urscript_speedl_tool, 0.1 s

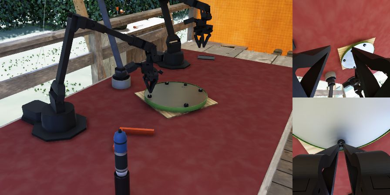R 18 527 1187, 0 100 0, 27 0 -96, 8. L 301 399 1505, -8 94 -34, 31 -30 -90, 44. Camera 589, 0 43 90, 100 0 0

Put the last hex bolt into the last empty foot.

speedl(in_tool([0.000, 0.001, 0.009, 0.00, 0.00, 0.00]), a=5) # right
rq_move(242) # right
speedl(in_tool([0.000, 0.000, 0.000, 0.00, 0.00, 0.00]), a=5) # left
rq_move(85) # left
